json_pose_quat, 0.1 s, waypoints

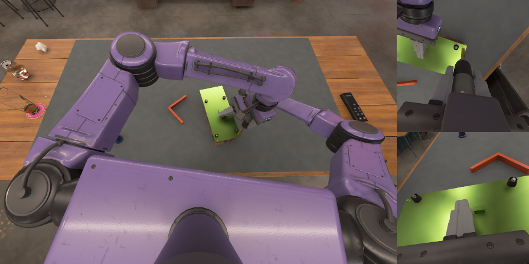R 462 -57 88, -33 81 -48, 92 38 0, 0. L 370 -148 233, 0 1 -100, -86 -50 0, 33. Base. Camera 104 8 732, 36 5 -93, 14 -99 0
{"right": {"position": [0.462, -0.057, 0.088], "rotation": [0.425, -0.478, -0.714, -0.285], "gripper": 0.000}, "left": {"position": [0.370, -0.148, 0.233], "rotation": [0.002, -0.867, 0.498, 0.003], "gripper": 0.033}, "base": [0.000, 0.000, 0.000]}

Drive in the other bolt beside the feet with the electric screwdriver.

{"right": {"position": [0.463, -0.058, 0.085], "rotation": [0.422, -0.480, -0.716, -0.282]}, "left": {"position": [0.370, -0.147, 0.229], "rotation": [0.002, -0.871, 0.492, 0.000], "gripper": 0.023}}
